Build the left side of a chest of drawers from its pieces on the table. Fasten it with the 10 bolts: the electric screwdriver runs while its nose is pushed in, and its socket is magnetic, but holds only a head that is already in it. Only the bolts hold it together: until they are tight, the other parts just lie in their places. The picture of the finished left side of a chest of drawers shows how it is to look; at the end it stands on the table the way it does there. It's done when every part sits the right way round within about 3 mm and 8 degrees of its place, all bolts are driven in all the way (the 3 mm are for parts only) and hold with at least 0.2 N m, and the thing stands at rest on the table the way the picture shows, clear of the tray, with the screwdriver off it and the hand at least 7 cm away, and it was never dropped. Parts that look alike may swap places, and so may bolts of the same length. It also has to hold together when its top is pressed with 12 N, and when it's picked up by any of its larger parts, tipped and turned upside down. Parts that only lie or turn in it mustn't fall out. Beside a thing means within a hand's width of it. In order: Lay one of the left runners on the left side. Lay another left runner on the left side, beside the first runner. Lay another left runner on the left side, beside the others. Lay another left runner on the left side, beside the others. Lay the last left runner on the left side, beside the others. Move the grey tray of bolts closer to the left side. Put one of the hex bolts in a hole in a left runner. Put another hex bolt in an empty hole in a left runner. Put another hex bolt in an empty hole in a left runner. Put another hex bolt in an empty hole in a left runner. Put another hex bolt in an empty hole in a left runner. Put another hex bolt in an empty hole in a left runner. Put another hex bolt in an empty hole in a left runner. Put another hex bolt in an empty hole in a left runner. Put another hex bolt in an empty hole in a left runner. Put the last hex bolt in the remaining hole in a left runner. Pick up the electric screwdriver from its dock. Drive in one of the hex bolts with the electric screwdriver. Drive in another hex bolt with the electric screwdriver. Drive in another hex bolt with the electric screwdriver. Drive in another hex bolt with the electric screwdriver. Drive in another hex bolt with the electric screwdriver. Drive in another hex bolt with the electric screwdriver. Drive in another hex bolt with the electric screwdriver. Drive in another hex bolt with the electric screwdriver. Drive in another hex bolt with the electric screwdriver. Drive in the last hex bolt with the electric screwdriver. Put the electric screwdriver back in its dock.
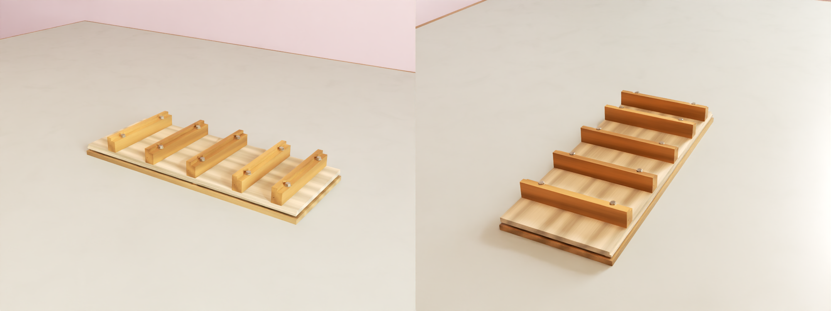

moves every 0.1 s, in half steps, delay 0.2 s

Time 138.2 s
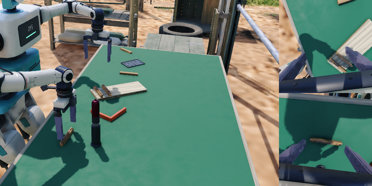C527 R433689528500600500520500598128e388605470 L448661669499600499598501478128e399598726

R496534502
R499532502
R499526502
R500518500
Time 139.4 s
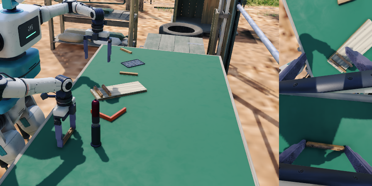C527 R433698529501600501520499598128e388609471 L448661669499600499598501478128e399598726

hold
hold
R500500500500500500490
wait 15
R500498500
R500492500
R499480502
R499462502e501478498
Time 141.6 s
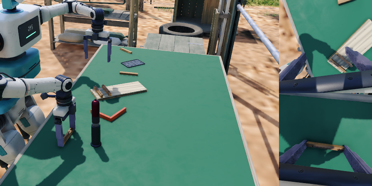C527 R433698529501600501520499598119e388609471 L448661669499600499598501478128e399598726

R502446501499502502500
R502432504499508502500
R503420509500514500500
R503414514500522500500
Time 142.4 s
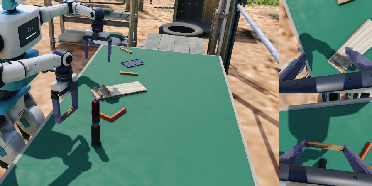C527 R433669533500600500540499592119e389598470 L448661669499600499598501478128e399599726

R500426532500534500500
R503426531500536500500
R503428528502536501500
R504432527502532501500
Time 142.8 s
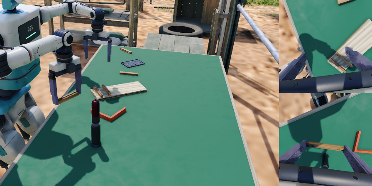C527 R433652539501600500563499578119e393590474 L448661669499600499598501478128e399598726

R502438526500530500500
R503446521500526500500
R503456517500522500500
R502466511500518500500e504474512
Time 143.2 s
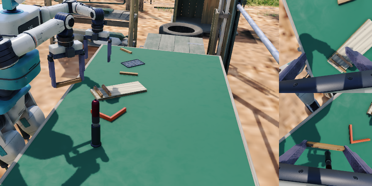C527 R434637545501600500580499560119e398583479 L448661669499600499598501478128e399598726

R502472508500514500500
R501480506500508500500
R499488502500504500500
R500496500
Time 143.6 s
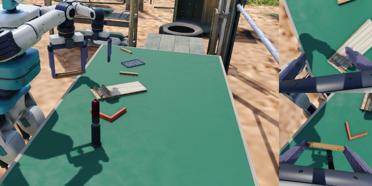C527 R434630547501600500587499549119e399577482 L448661669499600499598501478128e399598726

hold
hold
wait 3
L499500502500498500500 B498500503
R504500505500498500500 L496500507 B495500512
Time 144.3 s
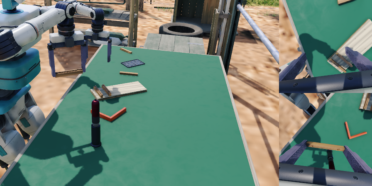C527 R434629547501600500588499548119e399577482 L448661669499600499598501478128e399598726

R508500517500496500500 L486500517501496498500 B490500523
R511498527500492500500 L479500527501492498500 B486500533
R512498529500492500500 L477500530500490500500 B481499542
R510500528501492498500 L476500529499492502500 B478499551
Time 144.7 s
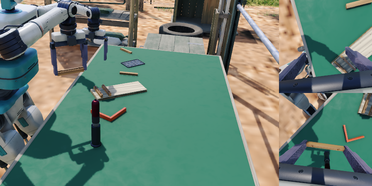C527 R435629555500600500584500555119e402576486 L440661677499600500599501486128e390598729

R508500527501492498500 L475500527500492500500 B474499558
R507498526500492500500 L476500522500492500500 B472498565
R505500525500494500500 L478500519500494500500 B469498570
R504500519501494498500 L480498515500496500500 B468498574
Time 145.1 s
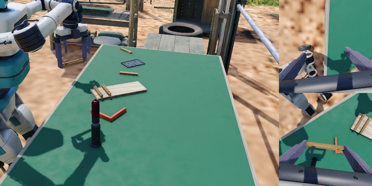C527 R432629577500600500569500572119e413576502 L409662698499600499600501509128e351599737

R501500517 L483498511500496500500 B467498576
R499498512501498498500 L487500506500496500500 B466497578
R499500504 L493500503 B466497577
B467497575
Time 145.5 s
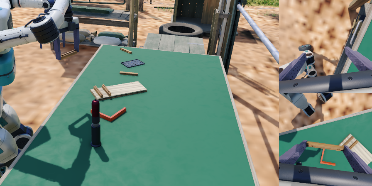C527 R420629603500600501547499588119e419576525 L365661712500600499594500535128e299599734

R502500497 L503500499 B469498572
R503500492500502500500 L509500497500502500500 B472498567
R503500488 L517500497500504500500 B474499560
R507500483500504500500 L522500496501504503500 B477499553
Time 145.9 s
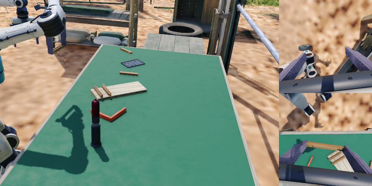C527 R402629620501600501526499597119e420575545 L324661714501600499583500556128e253599719

R509500479500506500500 L527500496501506503500 B480499545
R510500478499508502500 L531500497500508500500 B484499536
R512500475499508502500 L534500496500508500500 B489500526
R513500473500508500500 L536500497500508500500 B494500516
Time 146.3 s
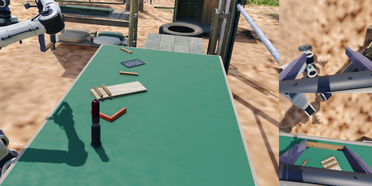C527 R390629625501600501514499599119e418576555 L301661710500600499576501565128e229599706

R514502471500508500500e502498465 L540500498500508500500 B498500507
R512502475499508502500 L536500497500508500500e533490515 B505500505
R506500484 L521500497 B515500510
R502502501500500500500 L502502501500500500500 B525501517
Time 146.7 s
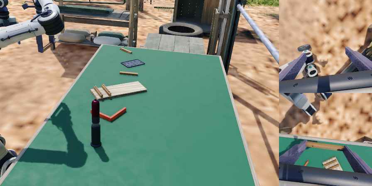C527 R390629621500600501516499599119e418576554 L302661708500600499577501564128e227599704

R497504515498496499500 L485504504500496500500 B533501524
R492500519498494499500 L476502503500494500500 B541501531
R493500517500494500500 L477500499500494500500 B549501537
R495500518 L481500499500494500500 B555502541
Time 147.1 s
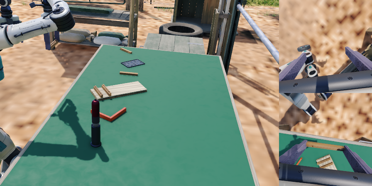C527 R395629636500600500509500600119e426576566 L303661717500600499573500569128e229598708

R494500516499496502500 L483502501 B560503544
R492500512500496500500 L484502499497498501500 B564503546
R494500508 L488500497497496501500 B566503548
R497502505500498500500 L492500497 B567503550
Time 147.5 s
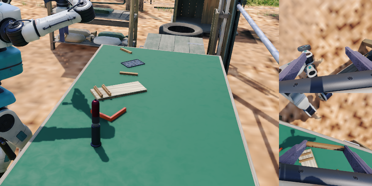C527 R403629670500600500493500600119e442575604 L298661734500600500561500580128e226598713

R498500503 L494500498 B566503550
B564503548
L502500501 B561503545
R502500497 L505500503 B557502542
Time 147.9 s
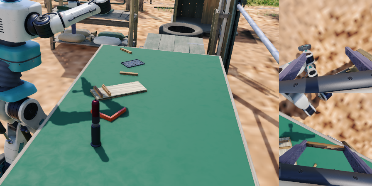C527 R408629709500600500477500597119e457575649 L293662754500600499546501589128e225598722

R504500493502502501500 L509500504500502500500 B552502538
R507498490502504501500 L512498503502504501500 B545501533
R509498489500504500500 L513498506502504501500 B536501527
R512498489500504500500 L516500508501504498500 B528501521
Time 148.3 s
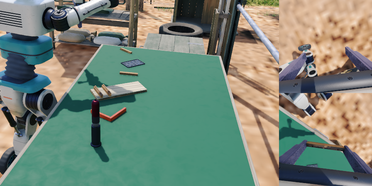C527 R408629740499600501466499594119e465575688 L290662772501600499536501593128e226598732

R512500486501506498500 L519500508501506498500 B519500514
R514500486501506498500 L521500509500506500500 B509500507
R518500483500506500500 L525498509500506500500 B502500499
R517498482500506500500 L525498509500506500500 B501500492
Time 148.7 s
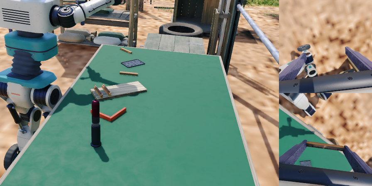C527 R410629752500600501464499593119e468576707 L290662782501600499534501594128e227598739

R517500485500506500500 L525500512500506500500 B502500485
R518500488499506502500 L525500512500506500500 B504500478
R517500485499506502500 L525500509500506500500 B505500471
R518500483498506499500 L525500509500506500500 B506499464
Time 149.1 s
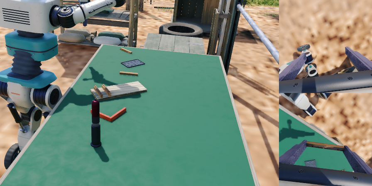C527 R416629747500600501471499596119e472577701 L300662786501600499541501591128e233598748

R516500484498506499500 L528500509500508500500 B507499457
R516500484500506500500 L526500508502508501500 B509500451
R513500484500506500500 L523500506502506501500e517492514 B509500446
R510500485500506500500 L521500504501504498500 B510500441
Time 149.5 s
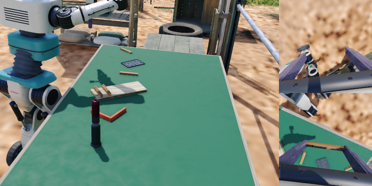C527 R429629737500600500488500599119e478578685 L321661795500600498556501583128e248598767

R508500484500506500500 L522500503501504498500 B510499435
R509500487500504500500 L523500501500504500500 B511499431
R509500487500504500500 L520498499500504500500 B512499427
R505500489 L516500498500504500500 B512499424
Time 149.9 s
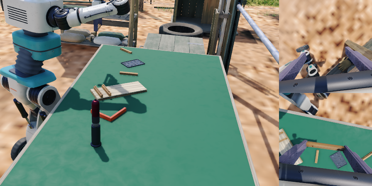C527 R444629720500600501511499599119e481578660 L352662802500600499574501568128e274597790

R502498489500502500500 L513500499500504500500 B512499422
R501498491498502499500 L511500498 B513499421
R500500493500502500500 L508500498501502498500 B513499419
R501502496500502500500 L506500499 B513499418
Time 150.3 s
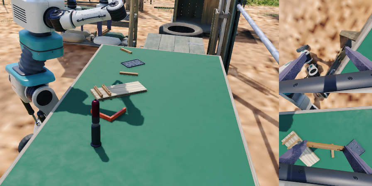C527 R456629698500600501536499593119e478579631 L389661801499600499589501546128e310597809

R501500496 B513499418
B513499420
R499500502 L499500502 B513499421
R499500504 L496500502 B513500423
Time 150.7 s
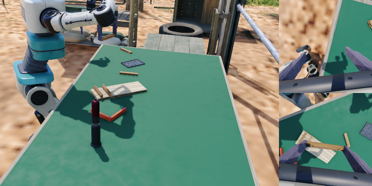C527 R463629674501600501560499580119e466579604 L425661791500600499598501521128e350597819

R501500506 L495500504500498500500 B512500426
R503500507500498500500 L493500507 B511499430
R503500507500496500500 L491500506500498500500 B510499434
R503500509500496500500 L490500508500496500500 B510499438
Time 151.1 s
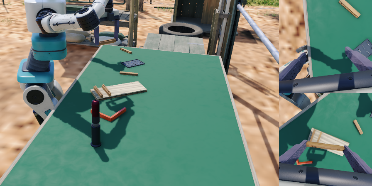C527 R463629653501600500577499564119e450579584 L453662776499600499600501499128e388597820

R504498512500496500500 L489500512 B509500443
R506498513500496500500 L488500514500496500500 B508500448
R506500516500496500500 L487500516500494500500 B508500454
R509500516500496500500 L486500517500494500500 B507499461
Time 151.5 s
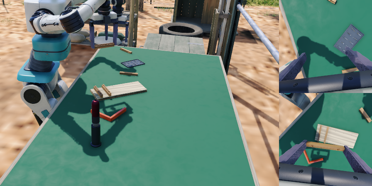C527 R461629638500600500586499552119e434579571 L470662761499600499598501482128e415597815

R511500517500494500500 L487500520500496500500 B505500468
R509500518500494500500 L486500522500494500500 B504500475
R510500521500494500500 L484500523500494500500 B503500482
R513500521500494500500 L486500524500494500500 B502500489
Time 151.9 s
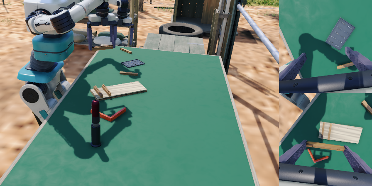C527 R460629631500600500589500545119e426578566 L478661753499600499597501475128e430597810

R512500518500494500500 L484500523500494500500
R511498517501494498500 L486500522500494500500
R507500514499496497500 L489500517500496500500
R504500508500498500500 L493500510500498500500
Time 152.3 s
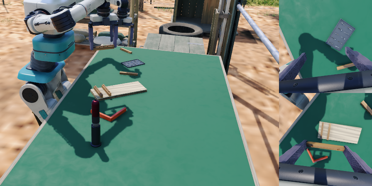C527 R462629633500600500588500547119e426577568 L477661755499600499597501477128e430598812

R502500504 L497500505
hold
hold
hold
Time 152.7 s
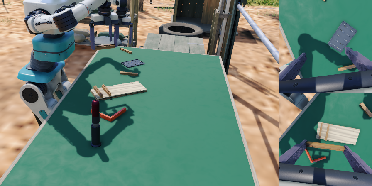C527 R463629635500600501588499548119e428577569 L476661757499600499598501479128e427598813

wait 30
R502504501500502500500
R503508502500506500500
R505514503500512500500
R507522504500518500500
R508532506500524500500
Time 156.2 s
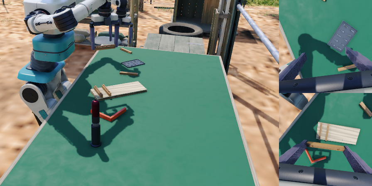C527 R463630635500600501589499546119e428577569 L476661757499600499598501479128e427598813

R512538508500530500500
R514542507501534498500
R514544507501534498500
R513544509500534500500
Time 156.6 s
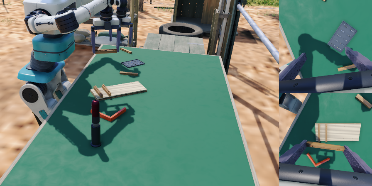C527 R465636636500600500596500529119e430580570 L476661757499600499598501479128e427598813

R512544511500534500500
R512542508500536500500
R513542506500536500500
R513542506501534498500e509510508
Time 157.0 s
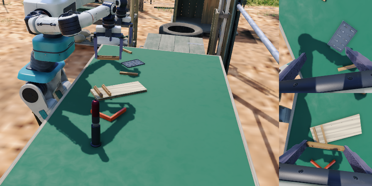C527 R468646638500600500600500503119e432583571 L476661757499600499598501479128e427598813

R514544507501534498500
R514544507500536500500
R514544507500536500500
R514542507501534498500
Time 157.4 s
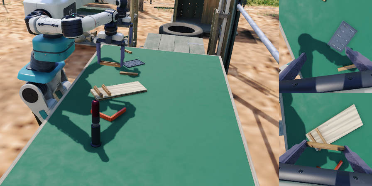C527 R471656639501600500597500475119e435586573 L476661757499600499598501479128e427598813

R513542506500534500500
R512544508500534500500
R513544509500534500500
R514544507499536497500
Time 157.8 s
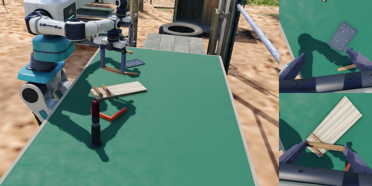C527 R474666641500600500586500450119e437590575 L476661757499600499598501479128e427598813

R512544508501536498500
R510544507500532500500
R512542508500530500500
R510542507500526500500e508514513
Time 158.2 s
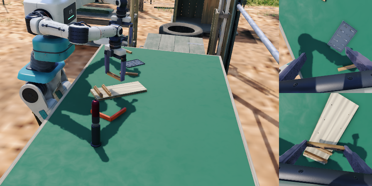C527 R476676643500600500569500428119e440595578 L476661757499600499598501479128e427598813

R508542503501522498500 Le500498500
R504536501501518498500e504518505
R503534502500514500500
R501530503500510500500
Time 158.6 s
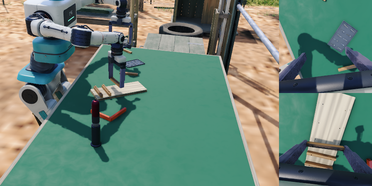C527 R478686644500600500553500415119e442599581 L476662757499600499598501479128e427599813

R502514501
R498508499500502500500
hold
hold
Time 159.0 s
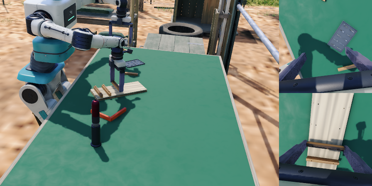C527 R479691644500600500546500411119e443602582 L476661757499600499598501479128e427599813

hold
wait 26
R500502500
R501504503498500499500
R501508503
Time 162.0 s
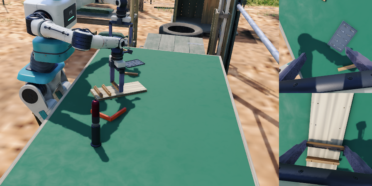C527 R478692644500600500546500411119e443603582 L476661757499600499598501479128e427599813

R499510502
R500508500
R502506501
R502506501
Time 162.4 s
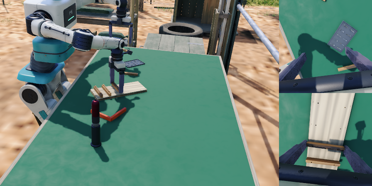C527 R478693644501600499546499411119e443603583 L476661757499600499598501479128e427599813

R500506500
R500504500
R500504500
R500506500
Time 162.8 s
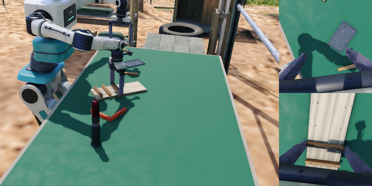C527 R479695644501600499546499411119e443604583 L476661757499600499598501479128e427599813

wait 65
R500504500500500500515
hold
hold
hold
hold
R500502500
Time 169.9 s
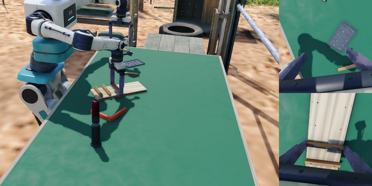C527 R479695644501600499546499411119e443604583 L476661757499600499598501479128e427599813

R500498500
R500492500 L501502506500496500500
R500480500 L503504514500494500491
R501462503 L505506528500488500500
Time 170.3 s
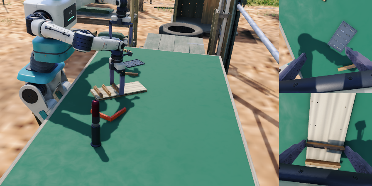C527 R479695644501600499546499411128e443604583 L476661757499600499598501479128e427599813

R502448508501496498500 L507508541500480500480
R500440522504488491500 L508514556500474500500
R497442537507480486500 L509518566500470500485
R496454545511474483500 L510518572500466500500
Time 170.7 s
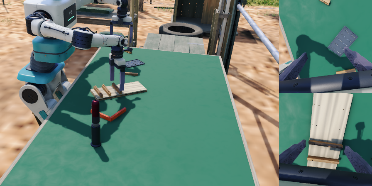C527 R479687645501600500547499412128e443601582 L477663763499600499599501488111e423599815

R497468551514472483500 L512516575500464500488
R496478553516472484500 L512518575500464500500
R495482554516472484500 L509520576503464499488
R496482553517472485500e494500494 L510522574503464499500
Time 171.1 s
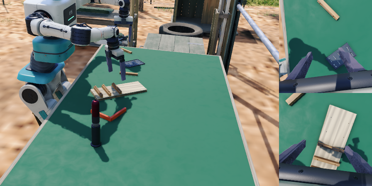C527 R478677655513599509562499422128e442597580 L479666778499600498599501514084e416600818

R496480553517472485500 L510522572500464500488e482500505
R495480554519472486500 L510520574500466500500
R494480556521472487500 L509522576501466498491
R492484552519472489500 L506530569503466499500
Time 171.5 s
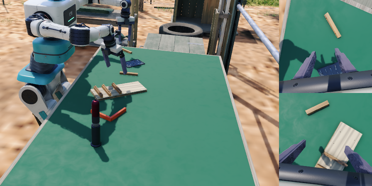C527 R477673667521595525578499437128e441596579 L481671795499600498591502541060e411602819

R492480552519472489500 L508532560501468498493
R490480551521472490500 L507538550500474500500
R490480551523474491500 L505542539500478500500
R494480549522474493500 L504540522501486498500
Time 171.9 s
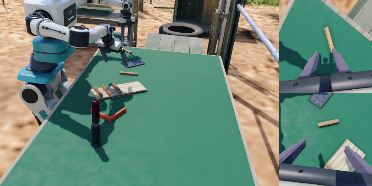C527 R476668679522587543589499455128e440599578 L483677810500600498578501563044e409601820

R494482544519476496500 L503536507501492498500
R492484540517478497500 L502528501
R492486533515482496500 L502516501
R494488527514486497500 L500508500
